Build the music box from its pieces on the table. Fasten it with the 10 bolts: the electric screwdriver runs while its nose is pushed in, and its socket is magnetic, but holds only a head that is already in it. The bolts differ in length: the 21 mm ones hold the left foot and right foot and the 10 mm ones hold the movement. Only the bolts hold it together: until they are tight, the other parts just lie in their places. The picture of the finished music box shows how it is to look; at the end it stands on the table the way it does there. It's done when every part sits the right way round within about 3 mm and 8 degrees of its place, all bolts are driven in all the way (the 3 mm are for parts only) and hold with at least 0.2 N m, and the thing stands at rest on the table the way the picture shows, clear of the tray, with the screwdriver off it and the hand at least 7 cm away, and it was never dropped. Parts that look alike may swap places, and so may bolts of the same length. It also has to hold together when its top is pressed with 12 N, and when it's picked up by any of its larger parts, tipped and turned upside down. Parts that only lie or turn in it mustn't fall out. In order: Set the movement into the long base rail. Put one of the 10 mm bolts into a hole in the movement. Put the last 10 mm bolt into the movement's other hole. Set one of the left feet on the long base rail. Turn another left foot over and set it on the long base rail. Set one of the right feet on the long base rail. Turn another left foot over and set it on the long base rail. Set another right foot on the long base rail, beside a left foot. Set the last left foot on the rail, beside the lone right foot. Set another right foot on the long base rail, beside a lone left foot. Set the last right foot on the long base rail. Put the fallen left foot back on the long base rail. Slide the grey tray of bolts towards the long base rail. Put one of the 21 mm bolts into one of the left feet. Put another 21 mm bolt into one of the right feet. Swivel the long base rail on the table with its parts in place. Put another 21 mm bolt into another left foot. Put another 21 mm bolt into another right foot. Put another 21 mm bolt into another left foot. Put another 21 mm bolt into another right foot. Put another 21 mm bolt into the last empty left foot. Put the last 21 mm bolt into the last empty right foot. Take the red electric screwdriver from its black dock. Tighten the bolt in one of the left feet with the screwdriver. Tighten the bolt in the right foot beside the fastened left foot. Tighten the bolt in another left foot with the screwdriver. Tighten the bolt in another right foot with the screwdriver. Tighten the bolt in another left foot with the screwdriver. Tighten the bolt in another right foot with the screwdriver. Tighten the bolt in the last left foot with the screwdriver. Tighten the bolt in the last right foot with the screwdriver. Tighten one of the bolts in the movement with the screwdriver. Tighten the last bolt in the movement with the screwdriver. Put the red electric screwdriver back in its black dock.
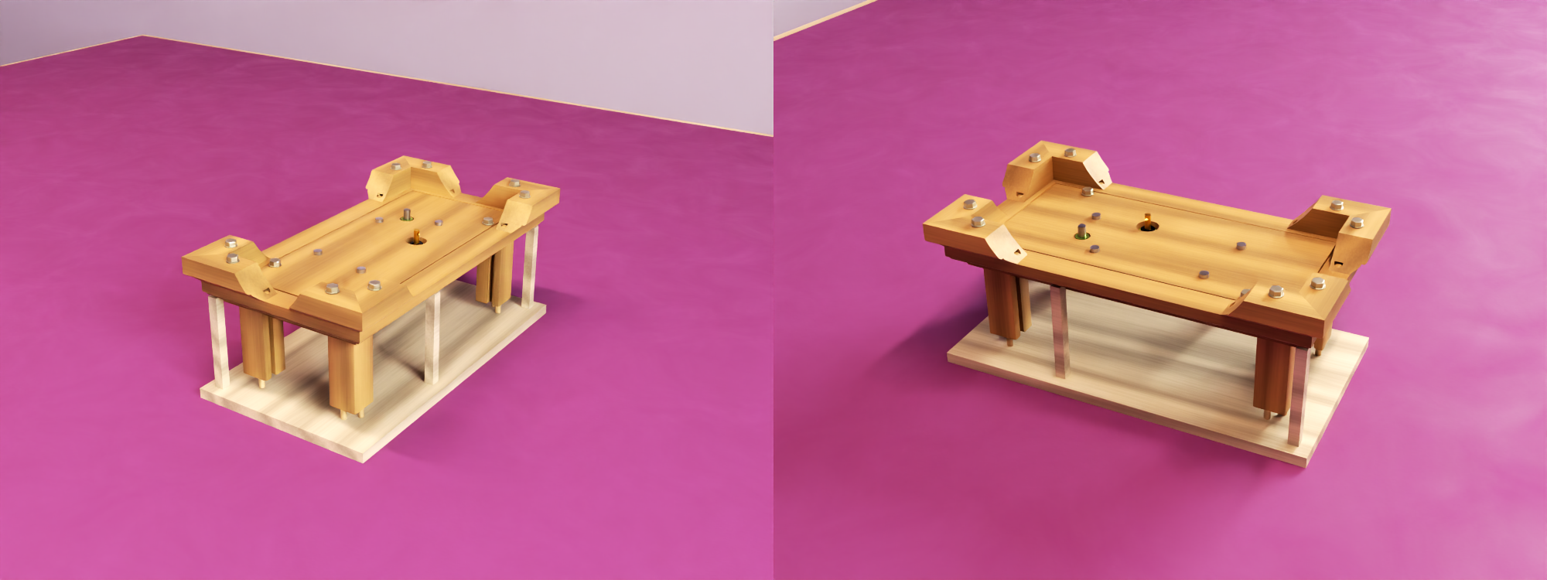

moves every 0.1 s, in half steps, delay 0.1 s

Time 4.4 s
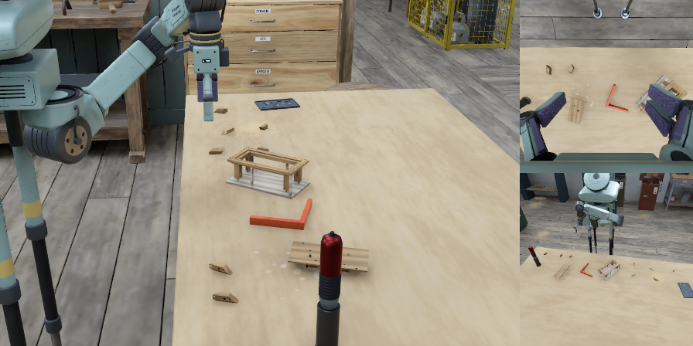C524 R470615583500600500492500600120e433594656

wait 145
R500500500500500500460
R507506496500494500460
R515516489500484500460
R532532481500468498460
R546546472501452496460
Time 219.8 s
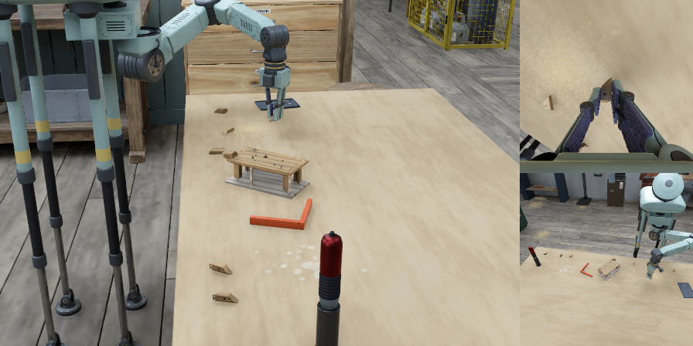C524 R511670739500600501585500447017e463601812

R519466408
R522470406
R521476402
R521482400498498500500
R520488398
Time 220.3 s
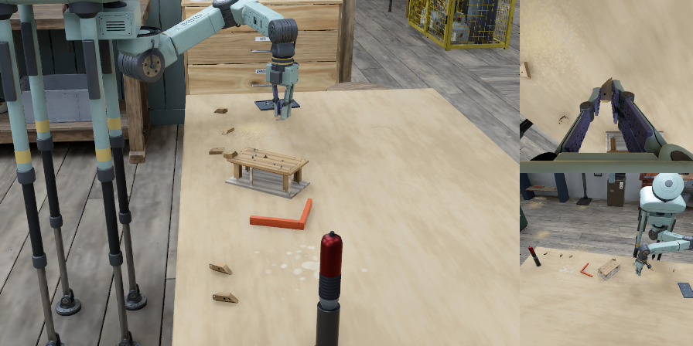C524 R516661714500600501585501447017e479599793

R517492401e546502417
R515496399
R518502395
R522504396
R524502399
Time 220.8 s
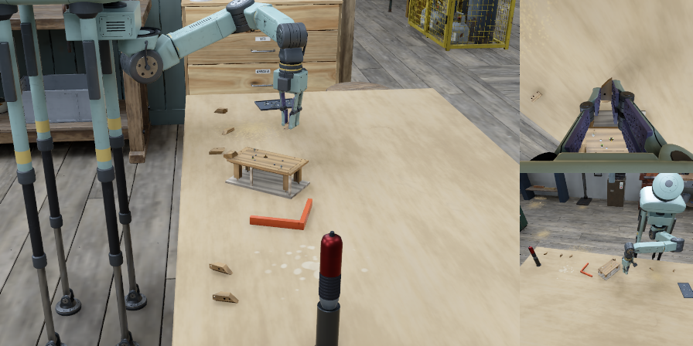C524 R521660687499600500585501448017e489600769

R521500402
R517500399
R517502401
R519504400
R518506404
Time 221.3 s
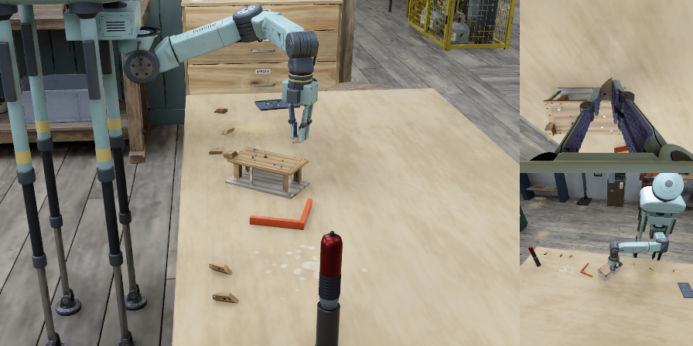C524 R525660661499600501585501448017e493603742

R515508415
R509518449
R504524483
R502516499
hold
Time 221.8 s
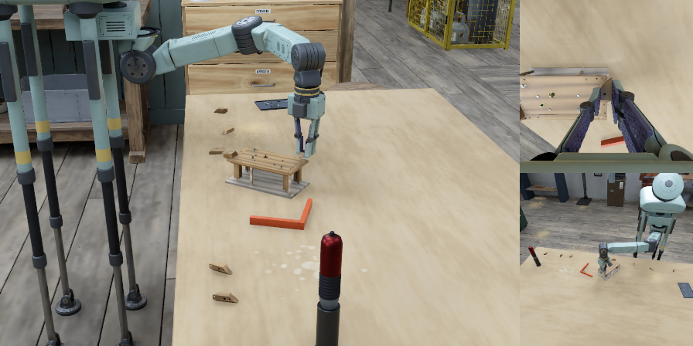C524 R528664647500600500586500448017e492607730

hold
hold
R501500502500498500500
hold
R500500500
hold
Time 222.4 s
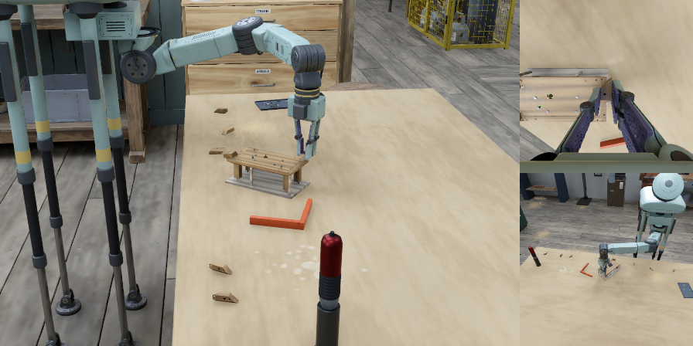C524 R528664647500600500586500449017e492606730

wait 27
R500508502
R499516504502500500500
R500518502
R499512498
R499508498
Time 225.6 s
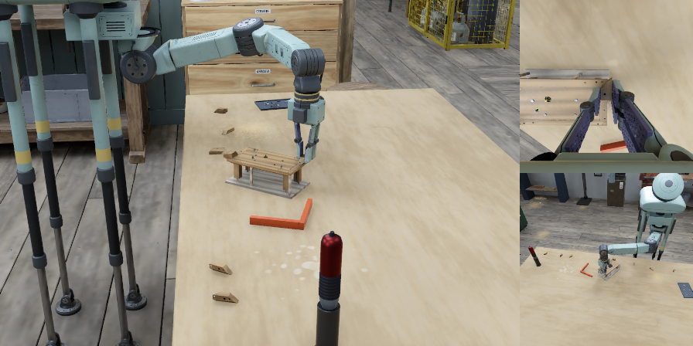C524 R528667647500600501586501449017e493608730

R500506500
R500506500
hold
hold
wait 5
R500504498500500500514
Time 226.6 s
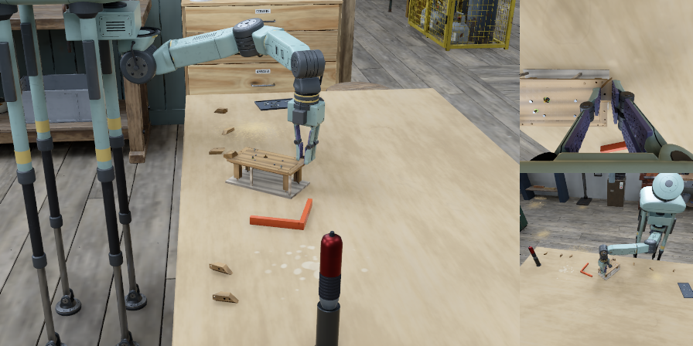C524 R528668647500600501586501449017e493608730

R500504498500500500508
hold
hold
hold
hold
R500496500
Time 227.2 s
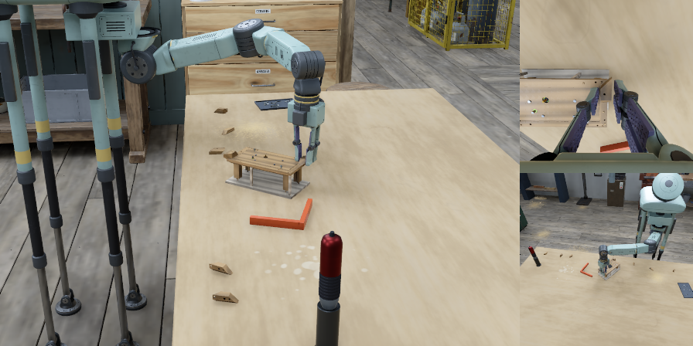C524 R528668647500600501586501449025e493608730

R500484500
R498474500
R498470501
R500474502
hold
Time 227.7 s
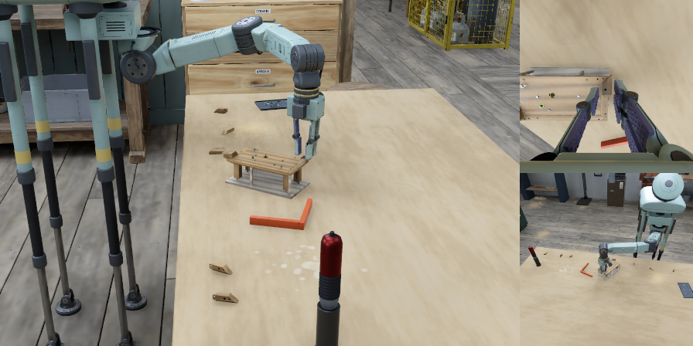C524 R528662647500600501586501449025e492606730

R500496500
hold
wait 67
R500492502
R496480507500502500505
R484476531500508500500
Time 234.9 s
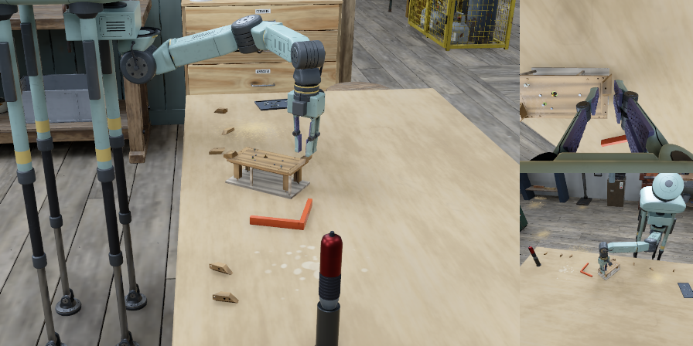C524 R527661647500600501586501449025e492604730

R470484563500516500500
R461492589500522500500e505486604
R457496598500526500500
R457496596500526500500
R455494596501526502500
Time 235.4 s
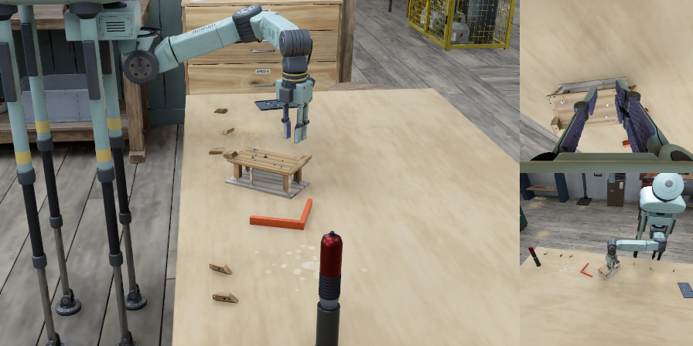C524 R519658666501600500576499435030e492600755

R455494596501526502500
R457496596501526502500
R458496593501526502500
R458496594501526502500e468508593
R458498593500524502500
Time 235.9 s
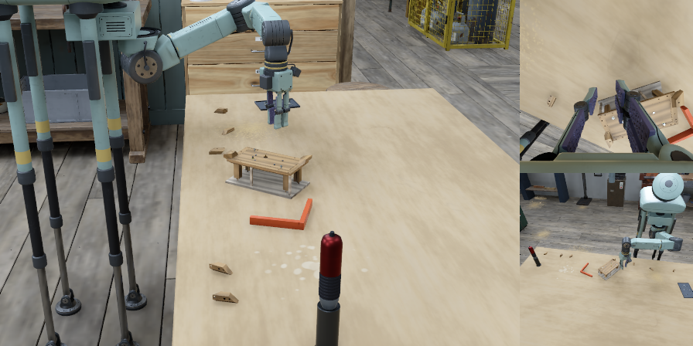C524 R508656691501600500559500419030e485599781

R457498596500526502500
R457498596502526500500
R459500597502526500500
R460500595501526502500
R457498596501526502500e435530585
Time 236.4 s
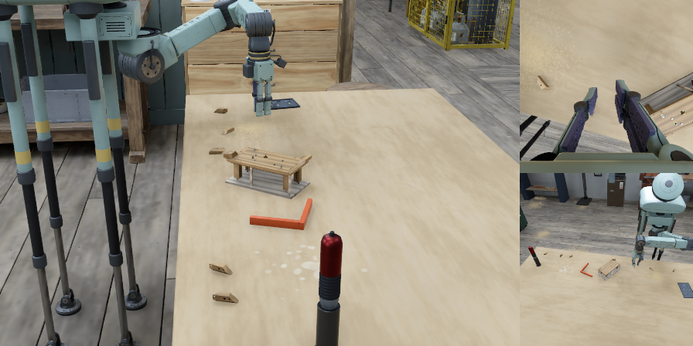C524 R497656716501600500539499408030e471603805

R455498596501524502500
R457502596501526502500
R457504596501526502500
R457506596500526500500e394512568
R457510598502526500500
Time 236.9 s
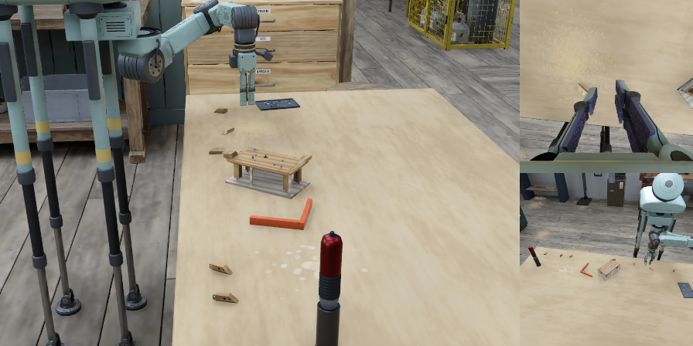C524 R486656741501600500517500401030e448610825

R458514594502524500500e380508550
R460518593501524502500e376516543
R462516594501524502500e370504531
R460518593500526502500e374514524
R459522591500526500500e376522516
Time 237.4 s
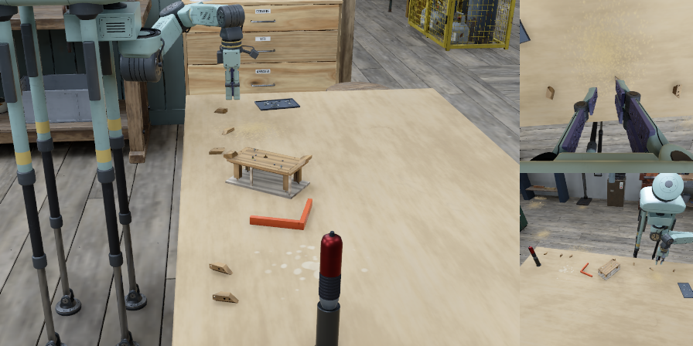C524 R475660766501600500494500400030e416614836

R458528586502524500500e380520503
R457532590502524500500e380528494
R454530592502524500500e378518484
R455528590500524500500e386514477
R459530589502524500500
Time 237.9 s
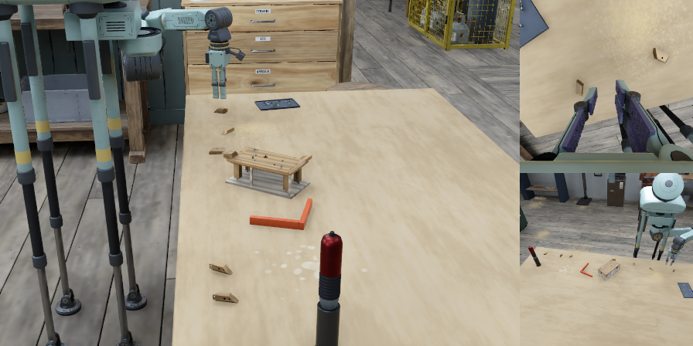C524 R464668789501600500472500404030e384620834

R466528586502524500500
R473524567502518500500
R480516547502512500500e463506484
R490508524
R498502510e493486496
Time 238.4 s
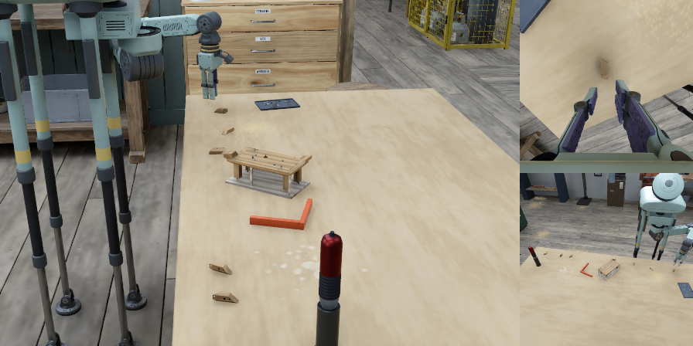C524 R457673807500600500457500410030e370625830

hold
hold
R500498500
hold
hold
hold
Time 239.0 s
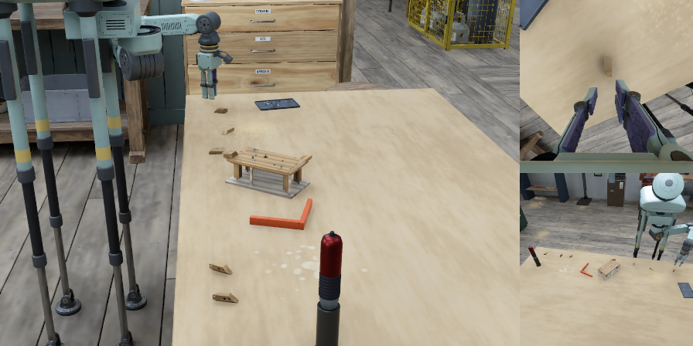C524 R456674807500600500457500410030e369624830

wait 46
R500502498
R505506489
R511512480
R515516473500498500500
R516518469500496500500
R517520467500496500500
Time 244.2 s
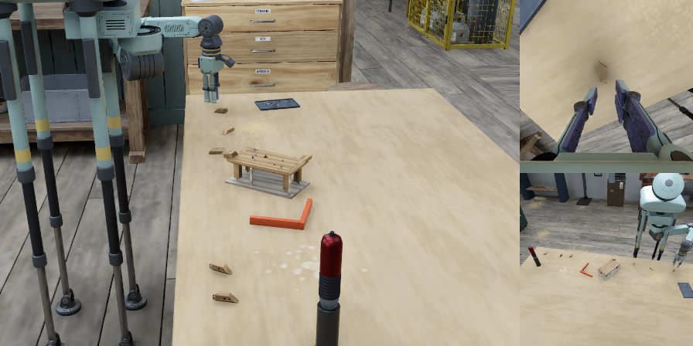C524 R459677802500600500458500409030e374625832

R516520469500496500500
R515520475498496500500
R511518482
R504516491
R501514496
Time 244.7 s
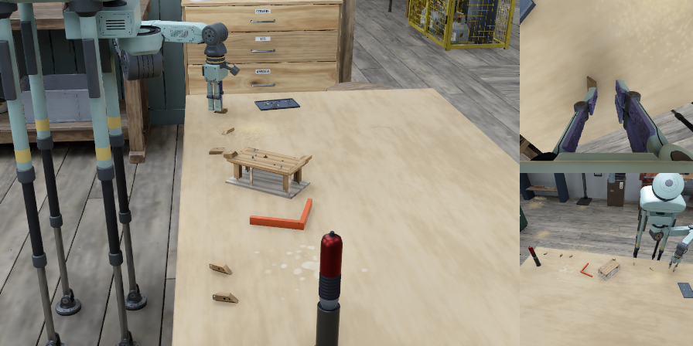C524 R462682796500600500461500408030e380626834

hold
hold
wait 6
R501502502
R505500505
R506500508
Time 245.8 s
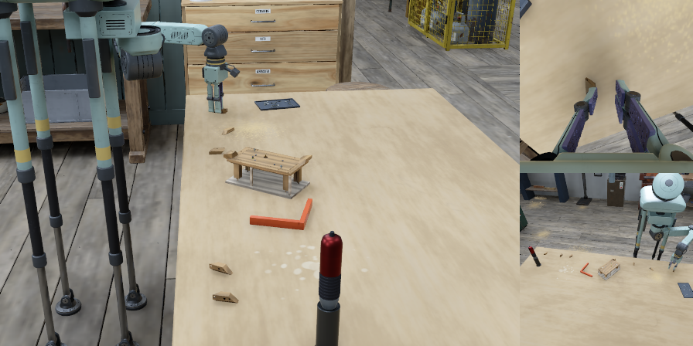C524 R462682796500600500461500408029e380626834

R506498510500500500500
R504498509
R503500511
R504502509
R504502509
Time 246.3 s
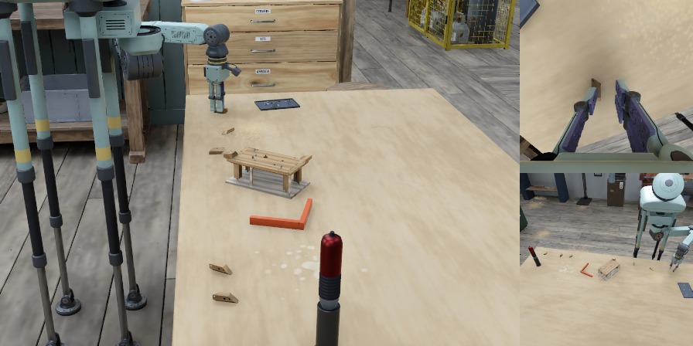C524 R464682799500600500461500408030e380626834

R504502509
R504502509
R504504509
R504504507
R502502507
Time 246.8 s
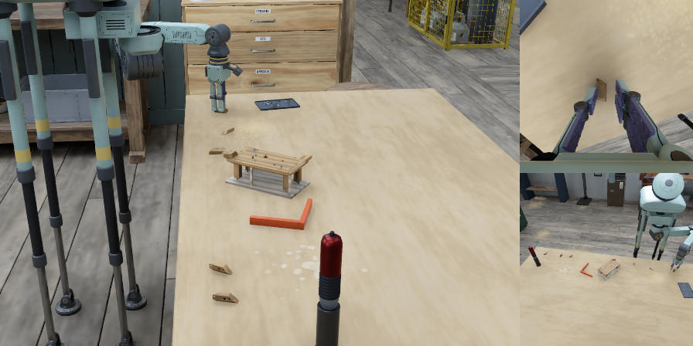C524 R465683801500600500461500408030e380627834

R502502507
R502496507
R503488505
R502482507
R498484508
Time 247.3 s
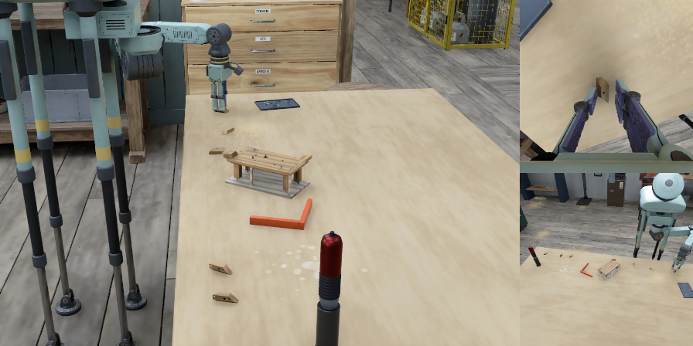C524 R465682803500600500461500408030e380626834

R495490511
R496496516
R497502514
R498502508
hold
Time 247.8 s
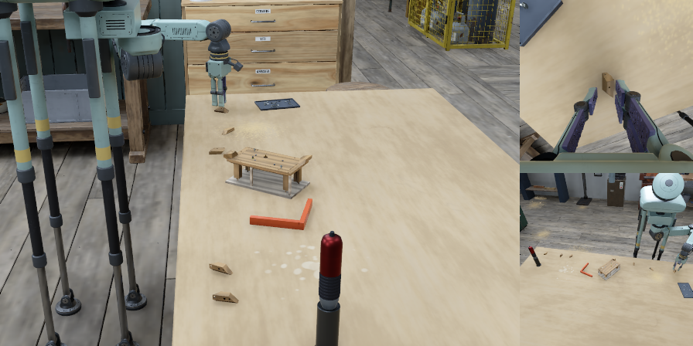C524 R465680806500600500461500408030e378626833

hold
hold
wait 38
R500500494
R498502483
R496504474500502500500
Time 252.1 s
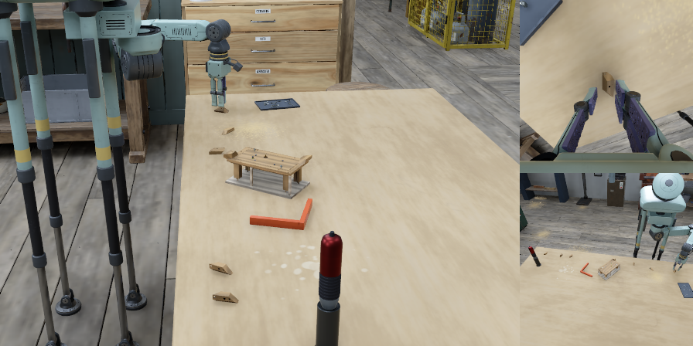C524 R465680804500600500461500408030e379625833

R497506470
R500508477
R501512490
R500510498
hold
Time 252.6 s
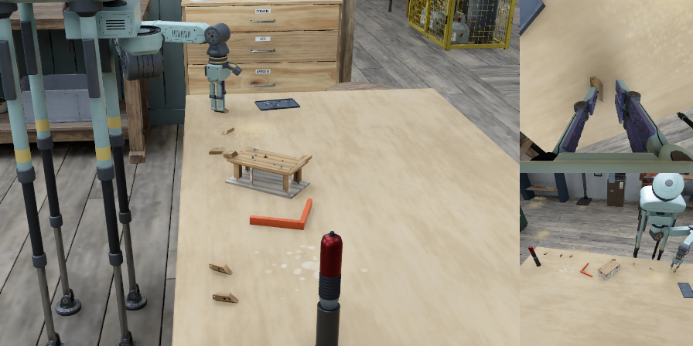C524 R464682800500600500460500408030e380626834

R500502498
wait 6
R500502500
R500502502
R501504504
R501504504
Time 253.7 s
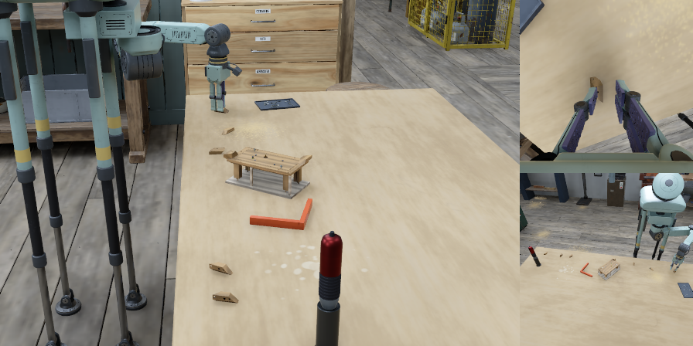C524 R464682800500600500460500408030e380626834

R501502504
R501504504
R501504504
R501504504
hold
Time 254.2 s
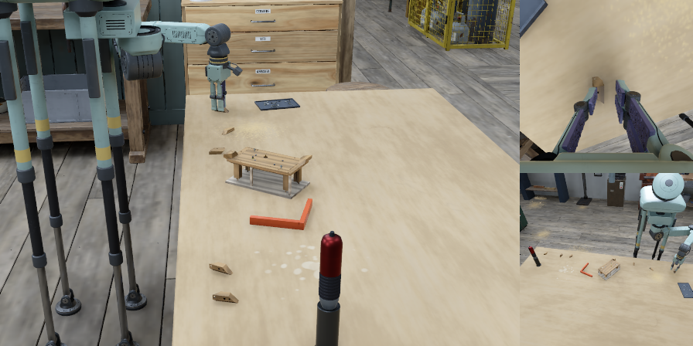C524 R465683801501600500460500408030e380626834

R500504502
R500504502
R499506504
R499504504
R501500502
